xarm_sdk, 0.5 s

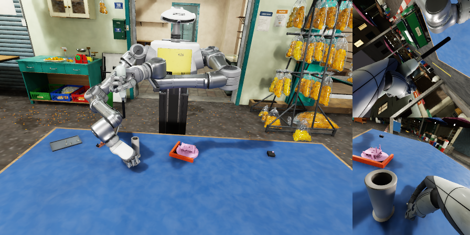R 635 -167 5, -28 13 -95, 53 85 -4, 0, tips 19 45 122, 20 56 123, 7 48 68, -11 46 60. L 727 -185 411, 99 -9 -10, 10 99 10, 0, tips 19 -51 133, 17 -65 134, 7 -41 79, -10 -36 73. Base. Camera 1391 39 628, -90 -1 -43, -3 100 5
right.set_servo_cartesian([635.0, -167.0, 4.9, -177.7, -17.7, 147.4])
right.set_gripper_position(0)
right.move_thumb(18.7, 44.5, 122.0)
right.move_index(20.1, 56.5, 122.8)
right.move_middle(7.4, 48.1, 67.8)
right.move_ring(-10.7, 46.3, 60.1)
left.set_servo_cartesian([727.3, -184.6, 410.9, 135.0, 81.8, 129.6])
left.set_gripper_position(0)
left.move_thumb(18.8, -51.2, 132.8)
left.move_index(17.4, -65.0, 133.9)
left.move_middle(6.6, -41.0, 79.4)
left.move_ring(-9.9, -36.1, 73.1)
base.move(0.0, 0.0, 0.0)

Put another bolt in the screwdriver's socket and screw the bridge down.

right.set_servo_cartesian([634.9, -166.9, 4.9, -177.7, -17.7, 147.4])
right.set_gripper_position(3)
right.move_thumb(18.7, 49.2, 119.8)
right.move_index(20.7, 52.9, 121.2)
right.move_middle(7.4, 48.1, 67.7)
right.move_ring(-10.6, 45.6, 60.2)
left.set_servo_cartesian([727.2, -184.7, 411.1, 136.5, 81.6, 131.1])
left.move_thumb(18.8, -53.6, 131.8)
left.move_index(17.4, -63.4, 133.4)
left.move_middle(6.6, -42.7, 74.0)
left.move_ring(-10.1, -40.7, 65.9)
